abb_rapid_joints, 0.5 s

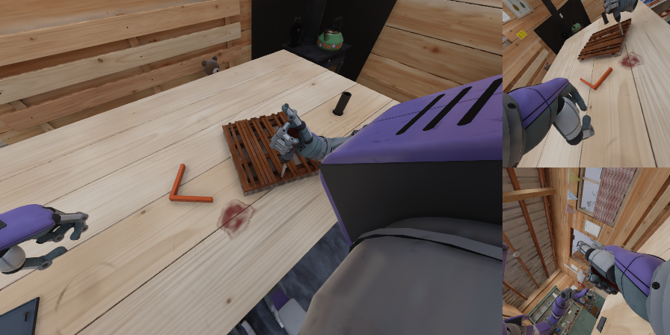R joints -18 79 2 111 26 72 117, 312 -237 227, -20 93 30, 96 12 27, 0, tips 67 94 79, 22 33 69, 5 34 70, -11 33 66. L joints 81 72 -54 127 88 -59 -13, 420 183 144, 0 1 -100, -48 88 1, 4, tips 18 -33 106, 18 -61 107, 6 -44 74, -10 -40 66. Torso joints 378. Base. Head -38 55. Camera 159 -45 487, 46 -36 -82, -62 -79 0
T_ROB_R: MoveAbsJ [-17.9,79.1,1.7,111.0,25.8,71.5,116.9], vmax, fine, tool0;
T_ROB_R: g_MoveTo 0.0;
T_ROB_R: Set_thumb [67.4,93.8,79.5];
T_ROB_R: Set_index [21.5,33.3,69.3];
T_ROB_R: Set_middle [5.1,33.8,69.6];
T_ROB_R: Set_ring [-11.2,32.5,65.7];
T_ROB_L: MoveAbsJ [80.8,72.2,-53.9,126.5,87.7,-59.2,-12.9], vmax, fine, tool0;
T_ROB_L: g_MoveTo 3.9;
T_ROB_L: Set_thumb [17.8,-33.4,105.9];
T_ROB_L: Set_index [18.2,-61.1,107.4];
T_ROB_L: Set_middle [6.1,-43.6,73.9];
T_ROB_L: Set_ring [-10.3,-39.9,66.4];
Set_torso [378.4];
Set_base [0.0,0.0,0.0];
Set_head [-38.0,54.6];

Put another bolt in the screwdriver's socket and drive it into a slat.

T_ROB_R: MoveAbsJ [-19.6,79.5,3.4,111.6,26.3,71.7,116.8], vmax, fine, tool0;
T_ROB_R: Set_thumb [63.6,96.2,79.4];
T_ROB_R: Set_index [21.8,33.7,65.0];
T_ROB_R: Set_middle [5.6,36.9,61.6];
T_ROB_R: Set_ring [-11.3,36.1,59.5];
T_ROB_L: MoveAbsJ [80.7,72.3,-53.9,126.5,87.8,-59.1,-13.0], vmax, fine, tool0;
T_ROB_L: g_MoveTo 3.8;
T_ROB_L: Set_thumb [17.8,-33.6,105.9];
T_ROB_L: Set_index [18.1,-61.0,107.4];
T_ROB_L: Set_middle [6.0,-43.6,74.1];
Set_base [-0.1,0.0,0.0];
